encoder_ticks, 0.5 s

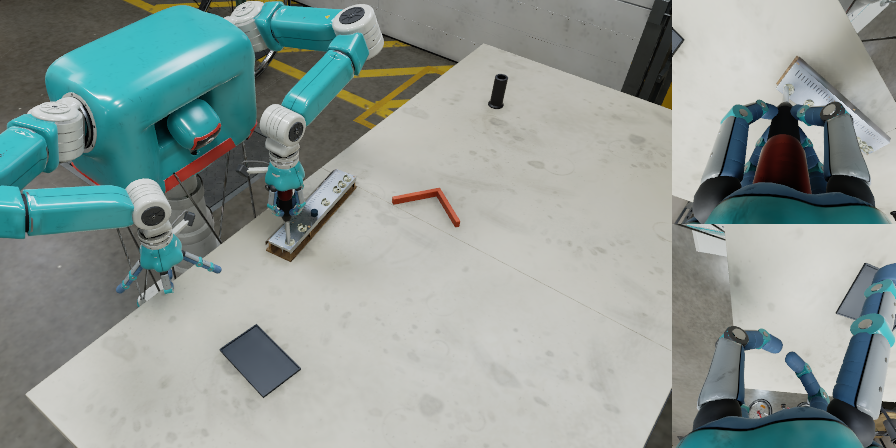R joints 93 83 -95 134 -86 71 -76, 339 -290 139, 0 0 -100, 81 -59 0, 10, tips 0 -12 111, 97 0 108, 0 12 111, -93 0 111. L joints 105 31 -89 103 -78 71 -90, 384 7 155, 1 -4 -100, -100 0 -1, 22, tips 0 19 121, 18 0 122, 0 -17 121, -18 0 121. Torso joints 388. Base. Camera 1098 -713 1091, -45 56 -70, 78 63 0
3111,2987,973,3572,1071,2853,1189,10,0,-12,111,97,0,108,0,12,111,-93,0,111,3239,2397,1033,3217,1156,2859,1028,22,0,19,121,18,0,122,0,-17,121,-18,0,121,388,0,0,2048

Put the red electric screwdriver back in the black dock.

3111,2987,973,3571,1071,2853,1188,10,0,-11,111,97,0,108,0,11,111,-96,0,108,3235,2396,1030,3217,1152,2856,1028,8,-1,-3,107,-14,4,99,-2,13,100,14,4,99,388,0,0,2048
